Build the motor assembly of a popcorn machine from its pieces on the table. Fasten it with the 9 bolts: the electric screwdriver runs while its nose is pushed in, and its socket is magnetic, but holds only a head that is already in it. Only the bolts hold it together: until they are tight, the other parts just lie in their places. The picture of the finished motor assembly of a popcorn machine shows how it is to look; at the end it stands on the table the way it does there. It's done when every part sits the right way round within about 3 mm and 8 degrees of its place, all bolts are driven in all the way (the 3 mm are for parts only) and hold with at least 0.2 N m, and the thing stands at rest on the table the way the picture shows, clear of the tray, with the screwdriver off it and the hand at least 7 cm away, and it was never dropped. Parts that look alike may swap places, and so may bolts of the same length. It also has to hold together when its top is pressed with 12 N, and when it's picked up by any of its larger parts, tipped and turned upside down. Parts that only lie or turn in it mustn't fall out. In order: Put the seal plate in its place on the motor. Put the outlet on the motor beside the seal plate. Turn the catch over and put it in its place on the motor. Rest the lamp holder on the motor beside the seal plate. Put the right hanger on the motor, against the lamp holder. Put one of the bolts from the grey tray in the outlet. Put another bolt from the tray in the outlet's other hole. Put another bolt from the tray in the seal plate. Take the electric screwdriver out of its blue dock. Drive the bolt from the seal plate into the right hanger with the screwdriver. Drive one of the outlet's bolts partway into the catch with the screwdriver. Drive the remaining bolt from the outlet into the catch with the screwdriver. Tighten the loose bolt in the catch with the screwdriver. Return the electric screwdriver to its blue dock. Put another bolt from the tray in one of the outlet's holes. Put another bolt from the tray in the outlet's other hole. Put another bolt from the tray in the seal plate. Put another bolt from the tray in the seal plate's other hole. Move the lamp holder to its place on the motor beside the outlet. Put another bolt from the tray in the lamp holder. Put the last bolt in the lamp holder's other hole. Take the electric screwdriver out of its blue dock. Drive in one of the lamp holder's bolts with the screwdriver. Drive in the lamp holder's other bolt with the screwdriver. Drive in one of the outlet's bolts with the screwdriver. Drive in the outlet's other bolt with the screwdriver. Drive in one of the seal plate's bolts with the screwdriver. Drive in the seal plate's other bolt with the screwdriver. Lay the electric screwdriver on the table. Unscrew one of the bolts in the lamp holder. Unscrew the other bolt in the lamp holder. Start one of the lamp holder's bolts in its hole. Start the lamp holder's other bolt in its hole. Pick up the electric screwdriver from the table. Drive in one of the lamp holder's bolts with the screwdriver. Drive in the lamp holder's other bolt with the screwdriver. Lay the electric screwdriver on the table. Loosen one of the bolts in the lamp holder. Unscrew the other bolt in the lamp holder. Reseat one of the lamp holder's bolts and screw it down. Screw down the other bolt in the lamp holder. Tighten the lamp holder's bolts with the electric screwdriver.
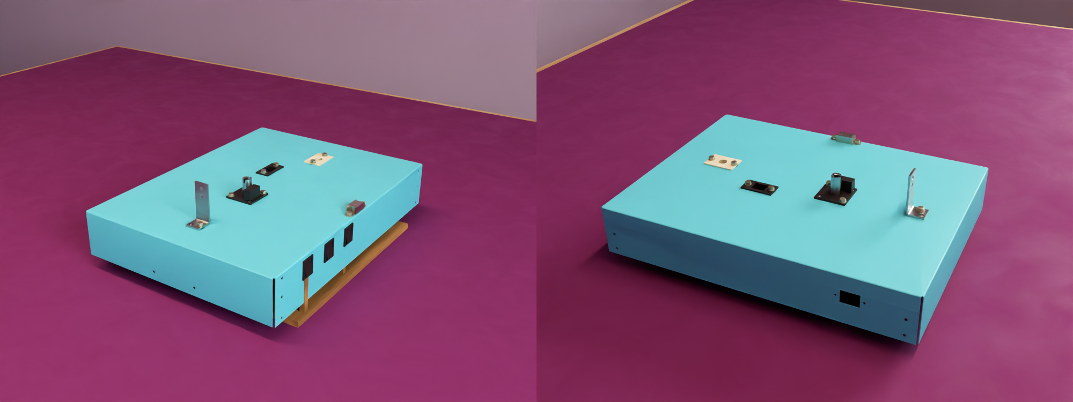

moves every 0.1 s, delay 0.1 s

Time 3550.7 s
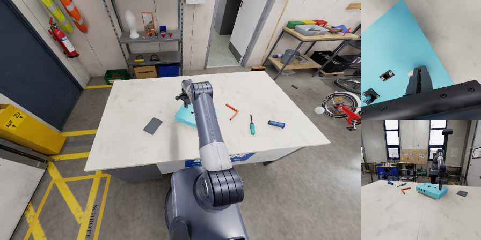C554 R507695426500600499439501579005e517592354 E494554

R500499499501545501500
R500499499500546500500
R500499499500535500500
R500499499500516500500
hold
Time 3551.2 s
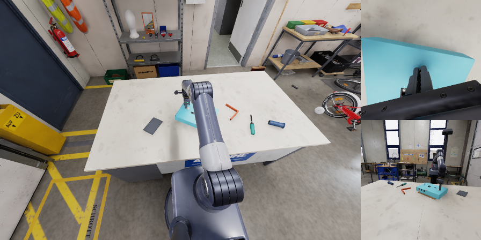C554 R510693424500600500499500600005e521590352 E494554

hold
hold
hold
hold
hold
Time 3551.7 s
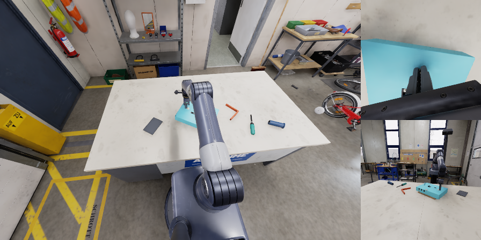C554 R507695426500600499500501600005e517592354 E494554

R500499499500500501515
R500499499500500501507
hold
hold
R501499499500493500500
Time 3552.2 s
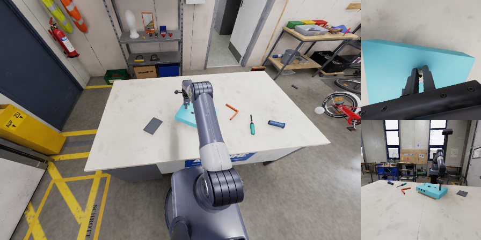C554 R507695426499600499500501600012e518592354 E494554

R501499499500473500500
R501500499500456500500
R501500499500451500500
R501499499500450500500
R500499499500451500500
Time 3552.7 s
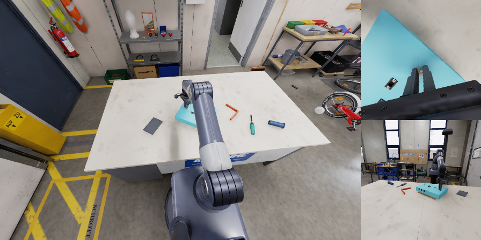C554 R507695426500600499432501573012e518592354 E494554

R500499499500451500500
R500499499500450500500
R501499499500450500500
R501499499500451500500
R501499499500450500500
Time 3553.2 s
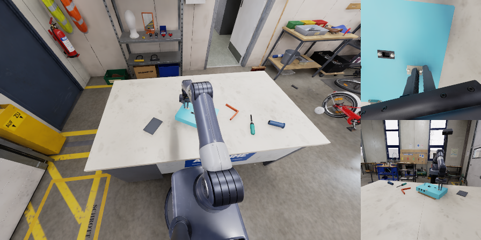C554 R507695426500600499401500488012e517592354 E494554

R500499499500450501500
R500499500500451501500
R501499500500451500500
R501499499500450500500
R500499499500450500500
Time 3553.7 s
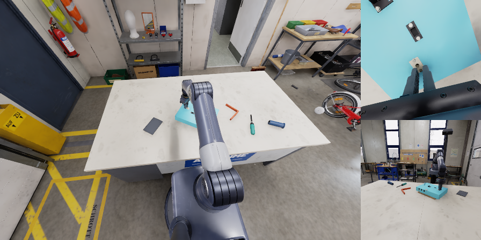C554 R507695426500600499445499417012e518592354 E494554

R500499499501451500500
R500499499501451500500
R501499500500450500500
R501499500500450500500
R501499499500450500500
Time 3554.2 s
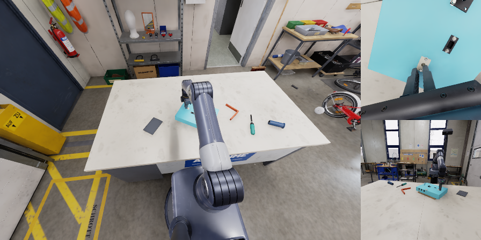C554 R507695426500600499545499410012e518592354 E494554

R501498499500450500500
R500499499500459500500
R500499500500479500500
R501499499500494500500
R501499499
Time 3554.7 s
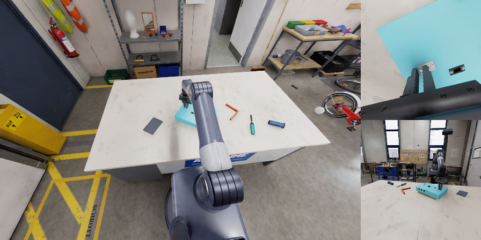C554 R507695426500600499586499450012e517592354 E494554

hold
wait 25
R501500499
hold
R500500499
hold
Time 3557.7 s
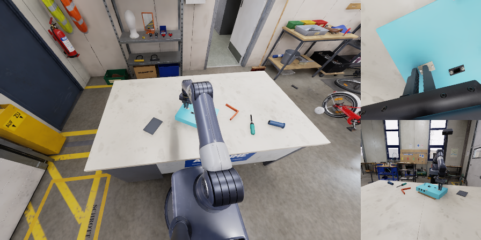C554 R507695426500600499586499449012e517592354 E494554

hold
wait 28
R501499500500500500488
hold
R501500499
hold
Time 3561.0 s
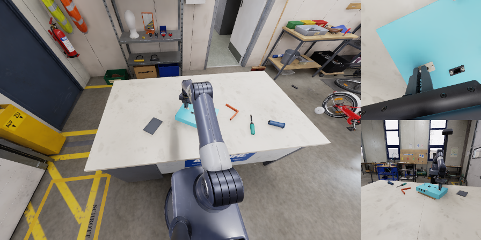C554 R507695426500600499586499449005e517592355 E494554

hold
hold
hold
hold
hold
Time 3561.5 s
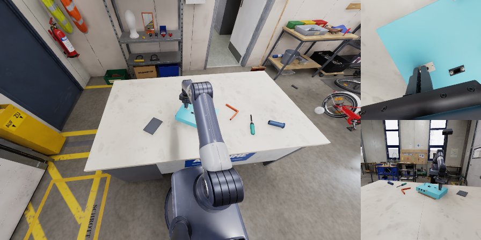C554 R507695426500600499586499449005e517592355 E494554

hold
hold
hold
hold
hold
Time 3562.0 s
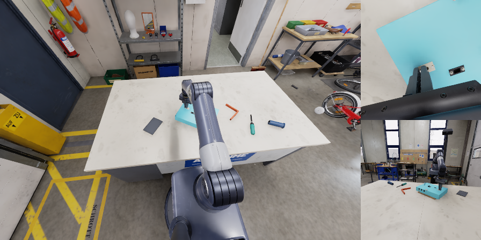C554 R507695426500600499586499449005e517592355 E494554

R500500499500508500500
R500500499501527500500
R500500499501540500500
R500500499500544501500
R500500499500545501500
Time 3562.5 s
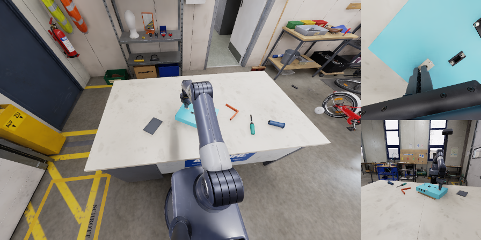C554 R507695426500600499549499413005e517592354 E494554

R500500499500546500500
R500500499500546500500
R500500499500546500500
R500500499500546500500
R500500499500545500500
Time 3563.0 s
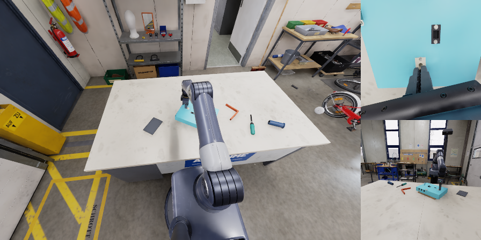C554 R507695426500600499464500407005e517592354 E494554

R500500499500545501500
R500500499500546501500
R500500499500546500500
R500500499500546500500
R500500499500546500500
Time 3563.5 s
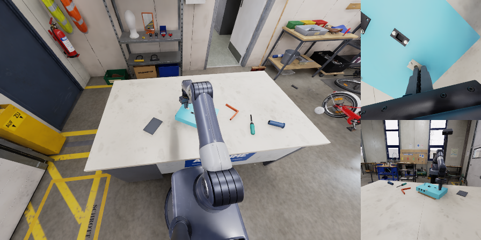C554 R507695426500600500405500468005e517592354 E494554

R500500499500545501500
R500500499500546501500
R500500499500546500500
R500500499500545500500
R501500499500546500500
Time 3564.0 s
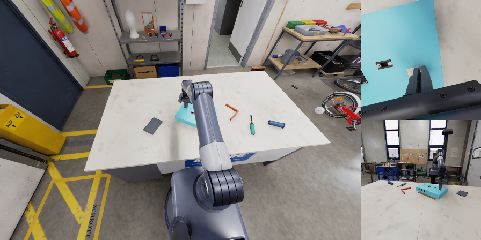C554 R507695426500600500410500544005e517592354 E494554

R501500499500545501500
R501500499500545501500
R500500498500546500500
R501500498499546500500
R501500498499536500500
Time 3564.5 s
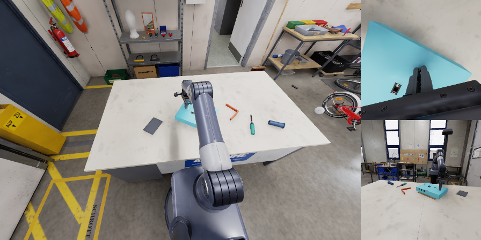C554 R507695426500600500476500597005e517592354 E494554

R501500498500518500500
hold
hold
hold
hold
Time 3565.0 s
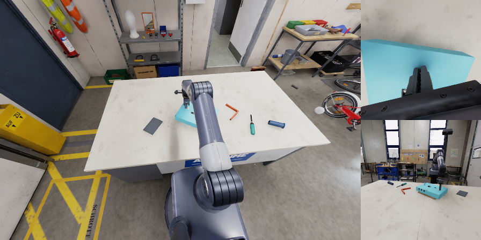C554 R510693424500600500501500600005e521590352 E494554

hold
hold
R501500498499500501515
R501500498499500501507
hold
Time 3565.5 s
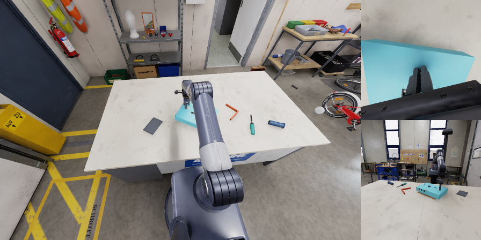C554 R510693423500600499501501600014e521590352 E494554

hold
R501500500500493500500
R501500500501474500500
R500500500501458500500
R500500500500451500500
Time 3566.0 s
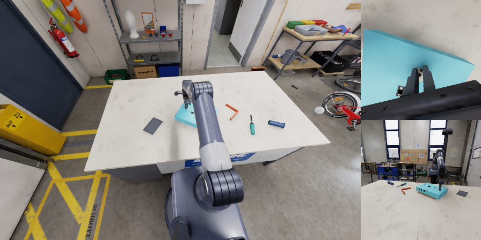C554 R507695426500600500467500594012e518592355 E494554

R500500500500450500500
R500499499500450500500
R499499499500450500500
R500499499500450500500
R500499500500450500500
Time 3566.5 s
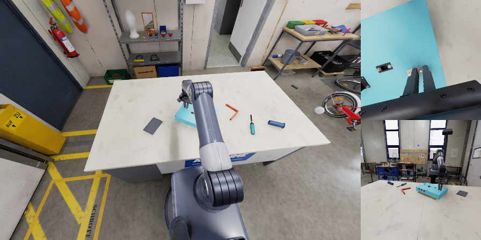C554 R507695426500600500404500527012e518592354 E494554

R500499500500450500500
R501499499500450500500
R501499498500451500500
R501499499500450500500
R500499499500450500500
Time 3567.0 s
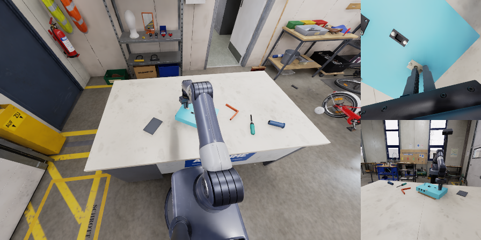C554 R507695426500600499422499437012e518592354 E494554

R500499499500450500500
R500499499500451500500
R501499500500450500500
R501499500500450500500
R501499500500450500500
